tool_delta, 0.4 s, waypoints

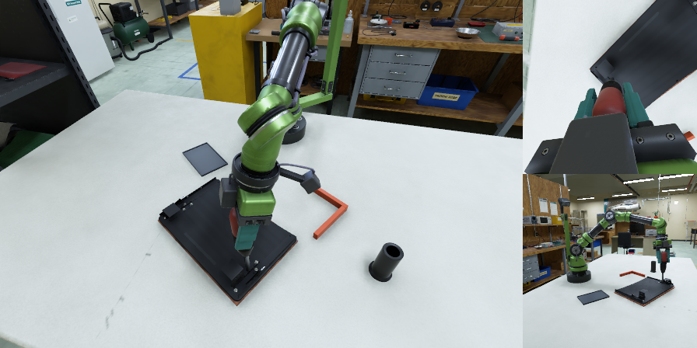R -45 382 255, -22 97 -8, -23 3 97, 41. Camera 542, -2 69 73, 100 2 0

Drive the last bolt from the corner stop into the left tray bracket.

R498500504499499500490
